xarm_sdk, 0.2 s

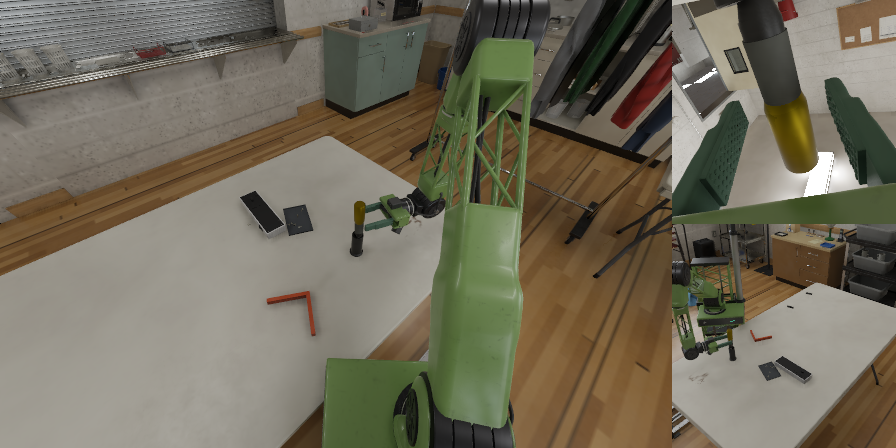R 564 135 165, -38 93 -1, -93 -38 3, 62. Base. Head 2 48. Camera 19 198 747, 67 2 -74, 3 -100 0
arm.set_servo_cartesian([563.7, 135.4, 165.1, 112.8, 88.4, -135.1])
arm.set_gripper_position(507)
base.move(0.0, 0.0, 0.0)
head.move(1.9, 47.9)

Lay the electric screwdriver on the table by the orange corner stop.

arm.set_servo_cartesian([559.4, 145.3, 167.1, 103.1, 88.0, -144.8])
